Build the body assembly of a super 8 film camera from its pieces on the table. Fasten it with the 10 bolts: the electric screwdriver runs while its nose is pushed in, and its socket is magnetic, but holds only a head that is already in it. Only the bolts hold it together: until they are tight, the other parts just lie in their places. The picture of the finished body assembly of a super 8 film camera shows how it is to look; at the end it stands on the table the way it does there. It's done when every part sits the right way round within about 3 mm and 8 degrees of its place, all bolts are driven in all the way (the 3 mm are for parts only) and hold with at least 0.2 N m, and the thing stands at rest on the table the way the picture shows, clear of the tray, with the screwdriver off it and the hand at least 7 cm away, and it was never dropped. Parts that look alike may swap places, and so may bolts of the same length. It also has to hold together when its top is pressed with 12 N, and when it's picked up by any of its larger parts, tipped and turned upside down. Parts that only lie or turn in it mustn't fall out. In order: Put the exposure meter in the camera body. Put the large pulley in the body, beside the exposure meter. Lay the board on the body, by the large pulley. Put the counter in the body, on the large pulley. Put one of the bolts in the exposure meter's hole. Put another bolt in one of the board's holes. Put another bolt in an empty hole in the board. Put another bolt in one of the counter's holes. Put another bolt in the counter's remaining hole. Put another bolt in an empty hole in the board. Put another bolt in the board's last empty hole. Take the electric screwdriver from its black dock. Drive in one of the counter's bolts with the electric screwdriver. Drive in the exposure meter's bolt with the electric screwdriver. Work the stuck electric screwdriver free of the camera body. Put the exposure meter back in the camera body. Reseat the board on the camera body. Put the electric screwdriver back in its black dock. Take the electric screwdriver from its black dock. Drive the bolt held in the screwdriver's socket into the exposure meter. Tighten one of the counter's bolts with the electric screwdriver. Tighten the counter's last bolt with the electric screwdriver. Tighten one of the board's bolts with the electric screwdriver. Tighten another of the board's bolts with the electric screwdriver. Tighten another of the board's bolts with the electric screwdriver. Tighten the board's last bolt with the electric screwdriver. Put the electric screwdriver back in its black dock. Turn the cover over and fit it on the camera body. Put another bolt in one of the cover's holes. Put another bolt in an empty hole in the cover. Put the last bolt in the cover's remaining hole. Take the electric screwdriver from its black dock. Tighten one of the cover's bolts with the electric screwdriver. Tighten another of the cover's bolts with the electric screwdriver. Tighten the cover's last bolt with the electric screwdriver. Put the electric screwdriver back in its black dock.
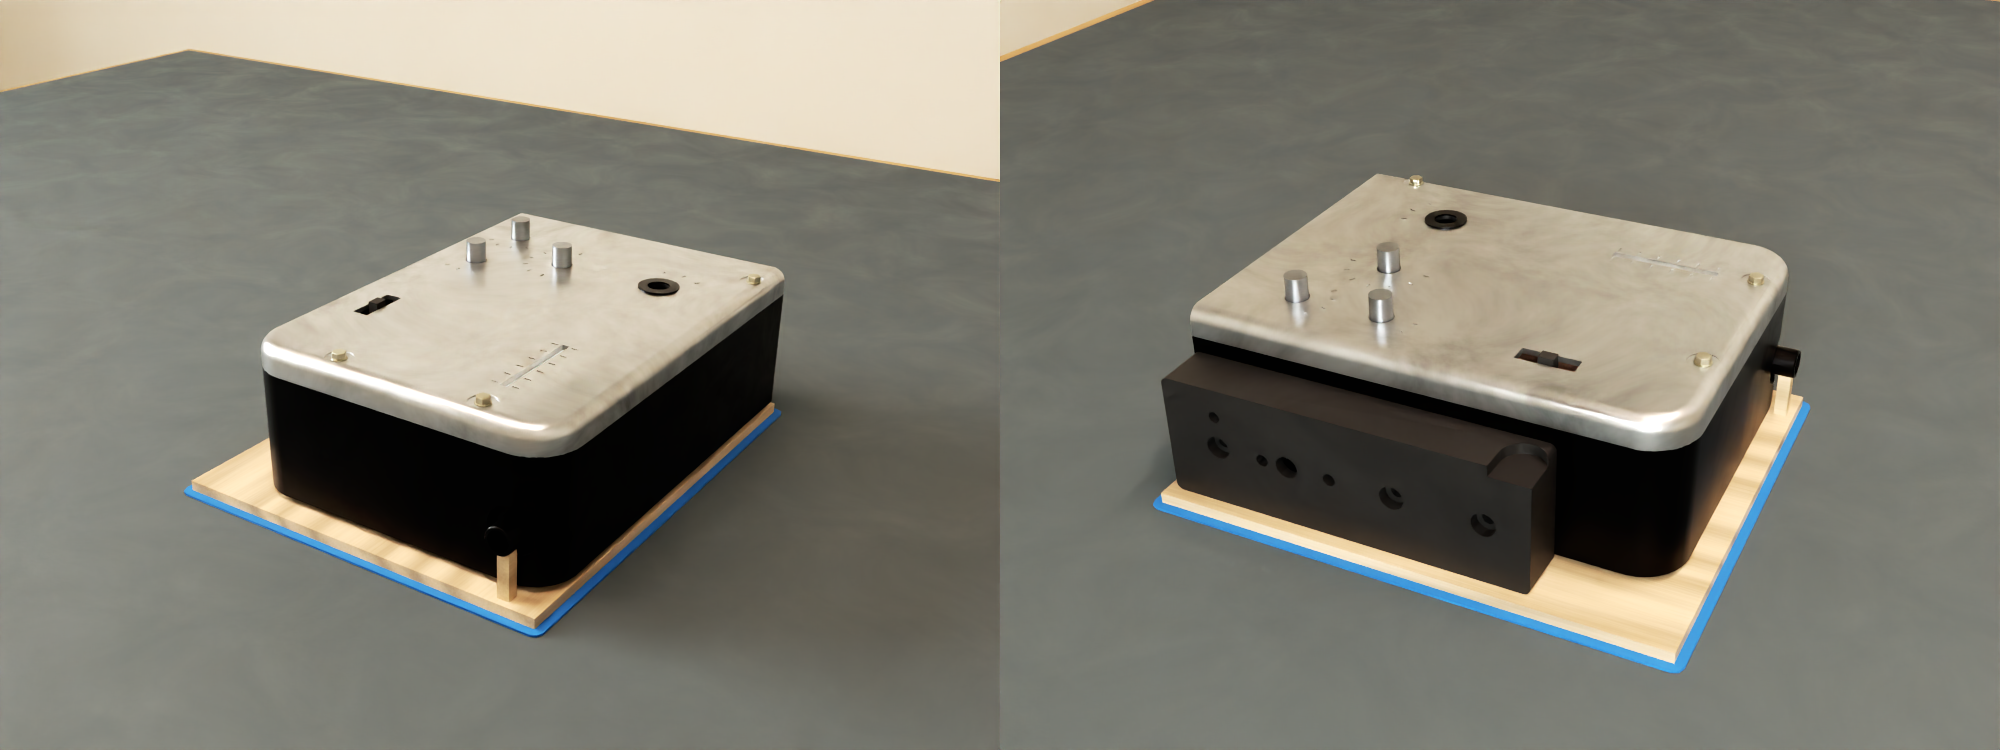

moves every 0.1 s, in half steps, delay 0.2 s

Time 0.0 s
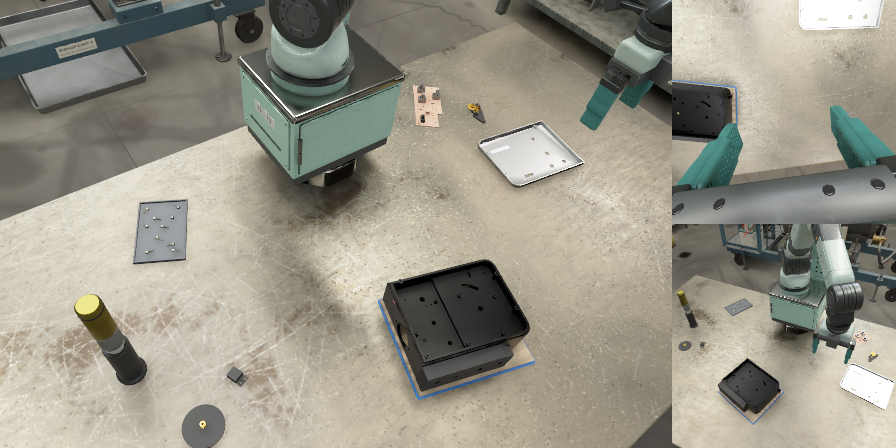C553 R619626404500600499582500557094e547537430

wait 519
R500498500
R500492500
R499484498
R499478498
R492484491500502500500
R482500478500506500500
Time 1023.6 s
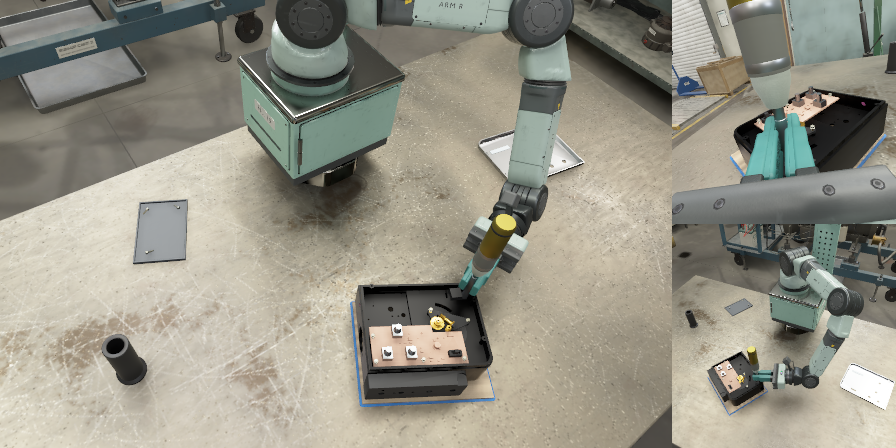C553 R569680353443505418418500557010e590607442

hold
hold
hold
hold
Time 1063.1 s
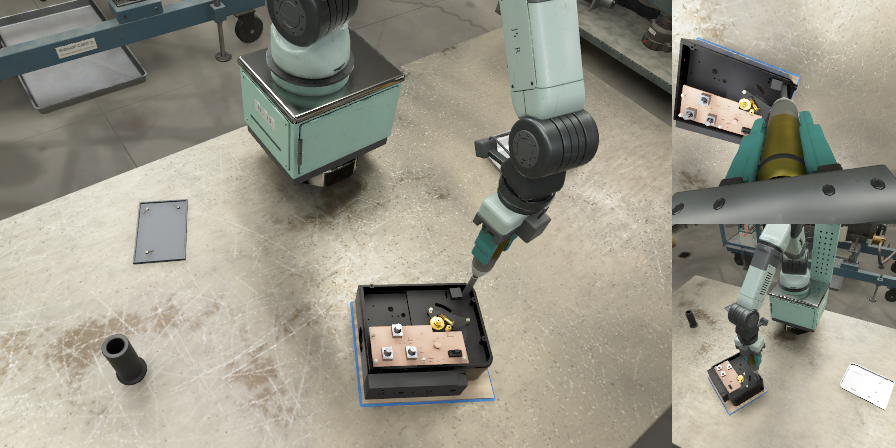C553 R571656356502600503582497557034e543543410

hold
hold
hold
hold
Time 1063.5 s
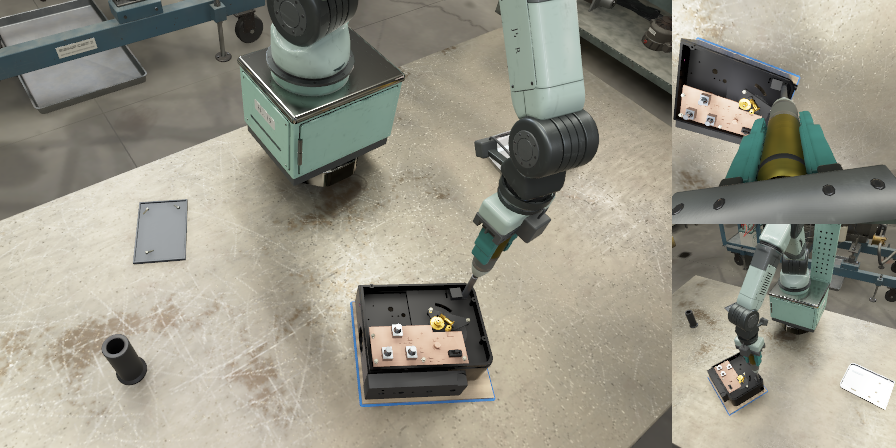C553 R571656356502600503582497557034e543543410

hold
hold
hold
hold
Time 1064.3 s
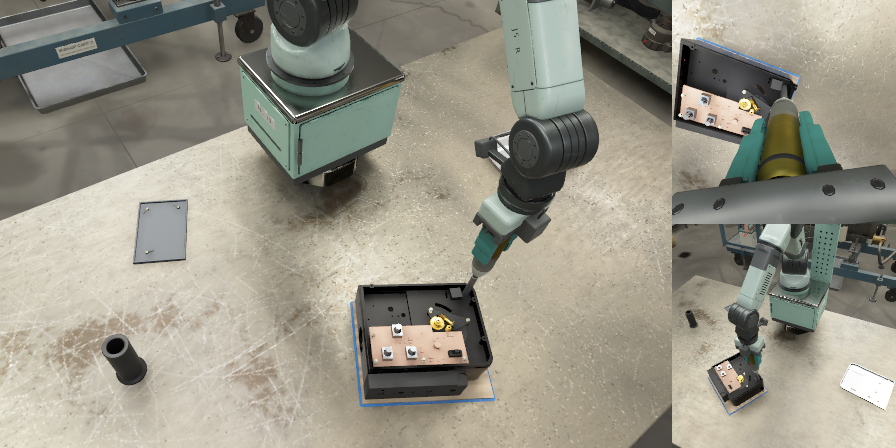C553 R571656356502600503582497557034e543543410

hold
hold
hold
hold
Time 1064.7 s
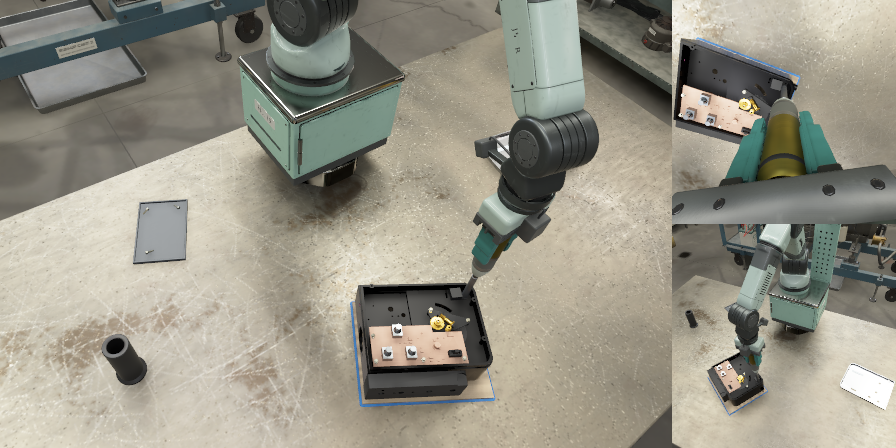C553 R571656356502600503582497557034e543543410

hold
hold
hold
hold
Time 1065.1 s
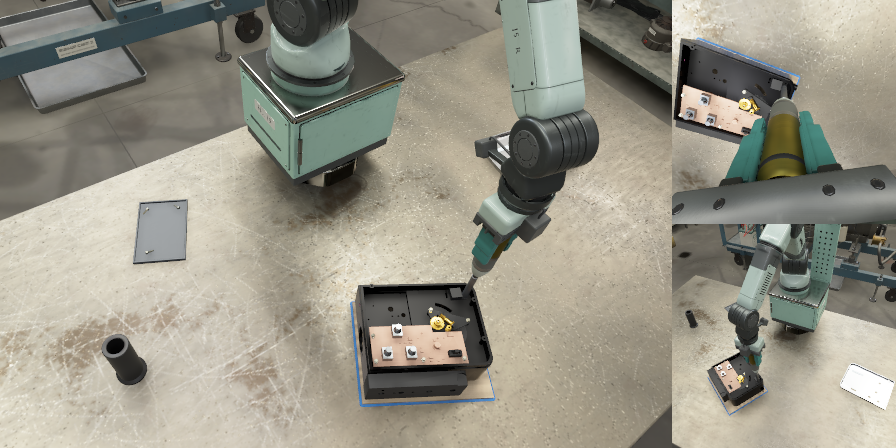C553 R571656356502600503582497557034e543543410

hold
hold
hold
hold
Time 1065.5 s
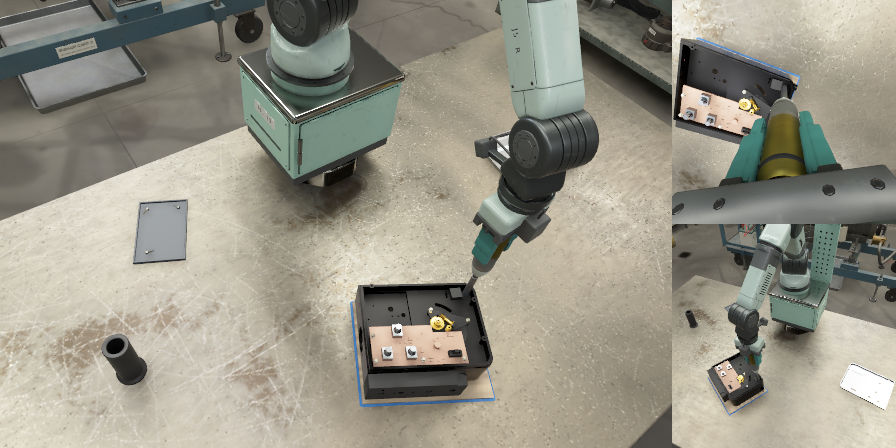C553 R571656356502600503582497557034e543543410

hold
hold
hold
hold
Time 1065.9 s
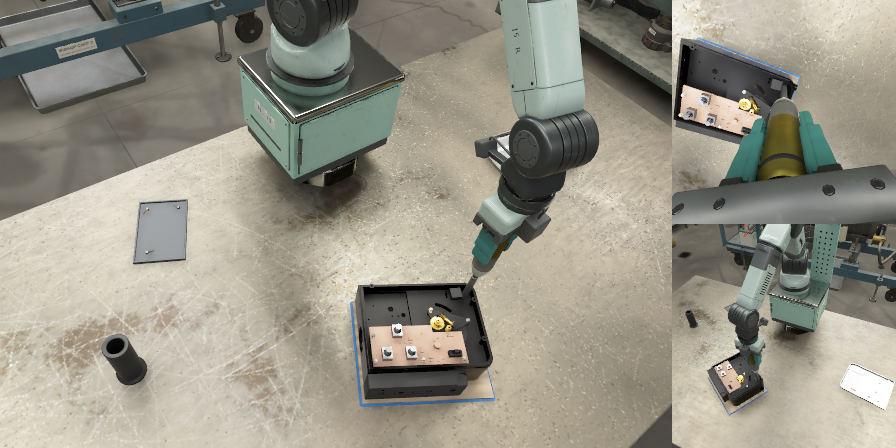C553 R571656356502600503582497557034e543543410

hold
hold
hold
hold
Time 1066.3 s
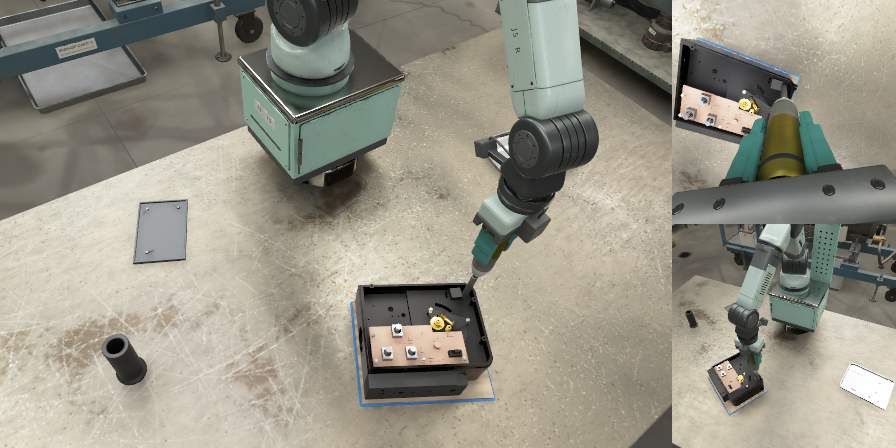C553 R571656356502600503582497557034e543543410

hold
hold
hold
hold
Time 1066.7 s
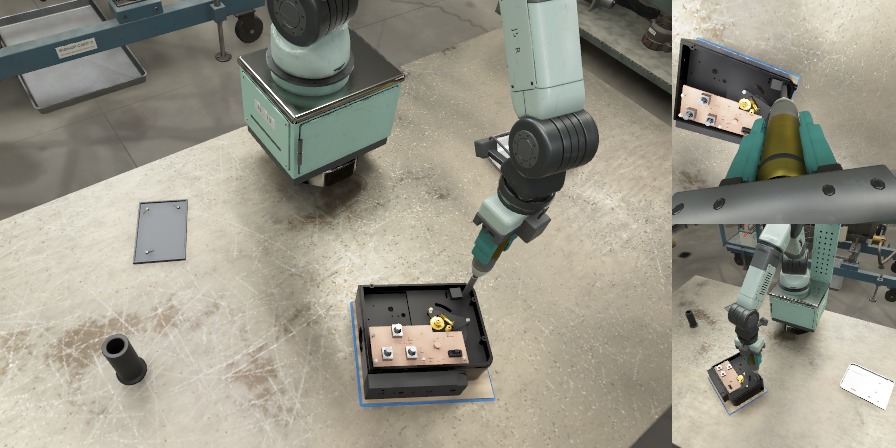C553 R571656356502600503582497557034e543543410

hold
hold
hold
hold
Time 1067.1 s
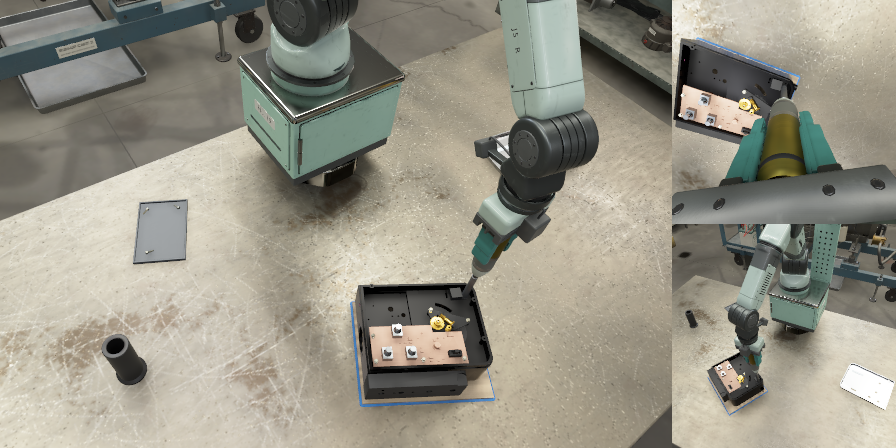C553 R571656356502600503582497557034e543543410

hold
hold
hold
hold
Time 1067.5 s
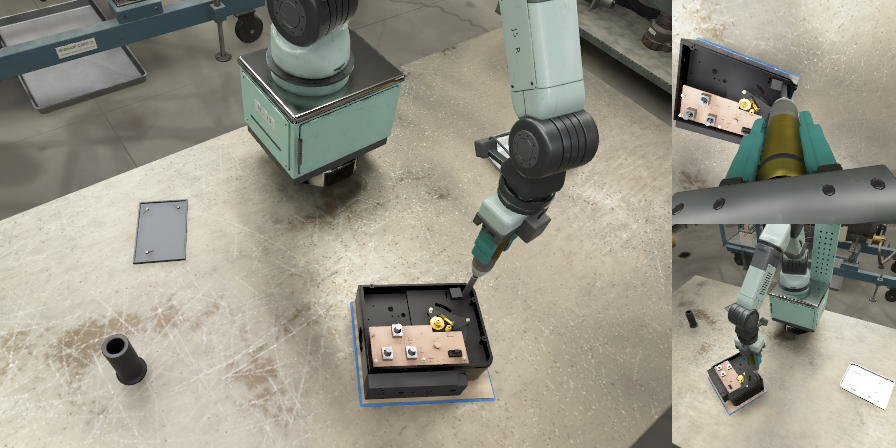C553 R571656356502600503582497557034e543543410

hold
hold
hold
hold
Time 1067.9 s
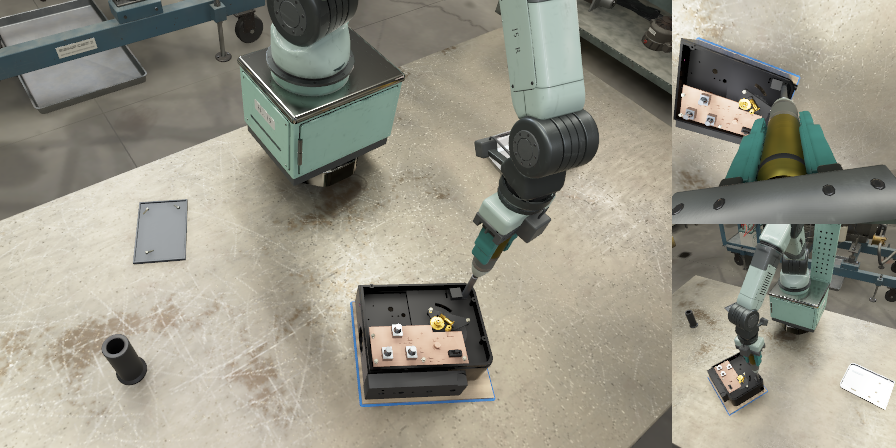C553 R571656356502600503582497557034e543543410

hold
hold
hold
hold
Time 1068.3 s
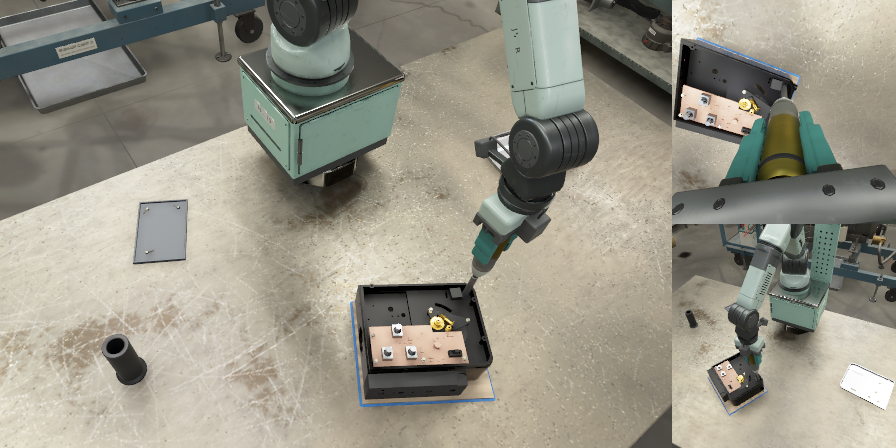C553 R571656356502600503582497557034e543543410

hold
hold
hold
R500500500
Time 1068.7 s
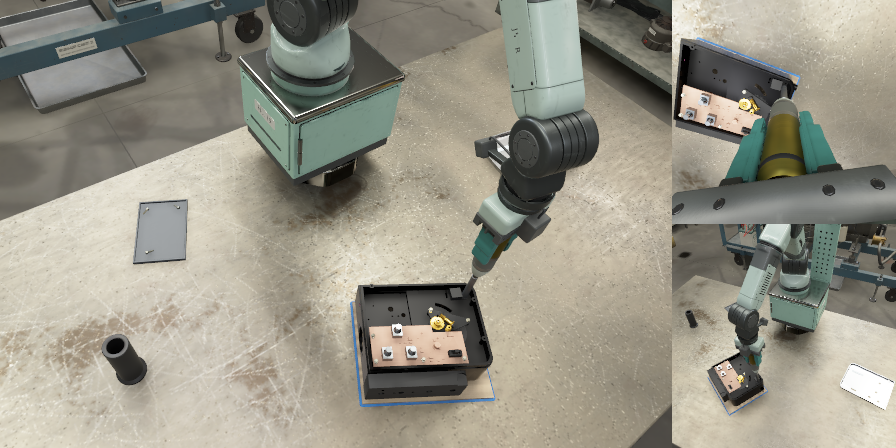C553 R571655356502600503582497557034e543543410

R501502502498500504500
R502506503
R501508502
R501508502498500504500
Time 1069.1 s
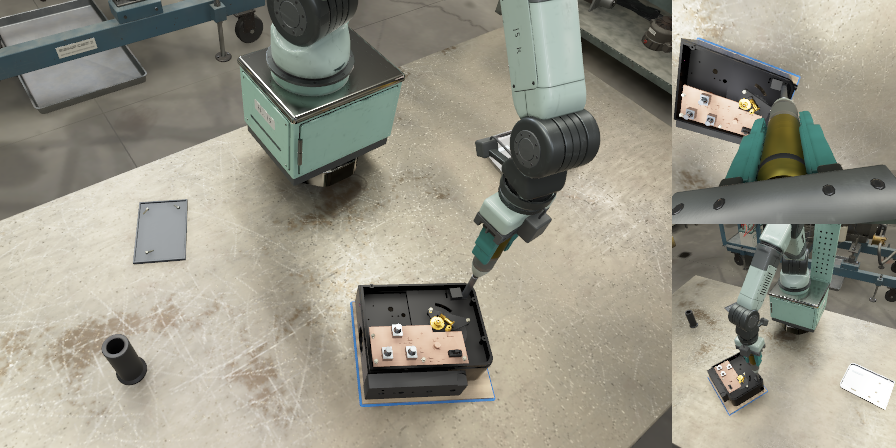C553 R571656356501600502582498557034e544543410

R501508502
R501510502
R504512502498504504500
R504512502
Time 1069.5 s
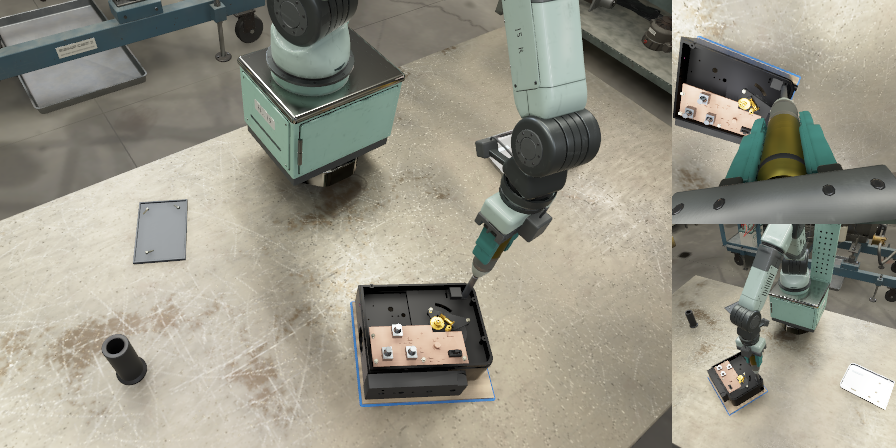C553 R571656356501600502581498558034e544543410

R502514503498500504500
hold
hold
hold
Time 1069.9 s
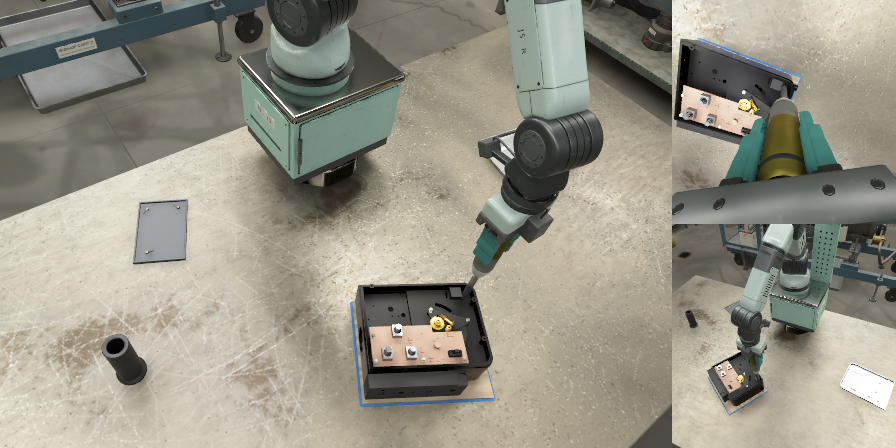C553 R572656356499600501582500557034e545544411

hold
hold
R501514502
hold
